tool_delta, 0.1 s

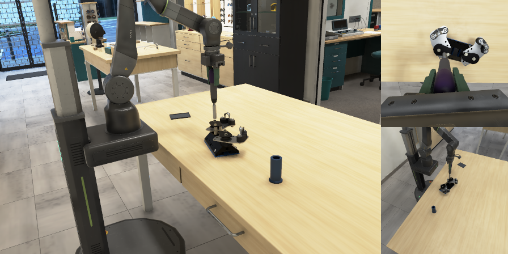R 77 336 1432, 0 100 0, 53 0 -85, 35. Base. Camera 619, -2 35 94, 100 7 0

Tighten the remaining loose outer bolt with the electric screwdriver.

R512480501501500500490
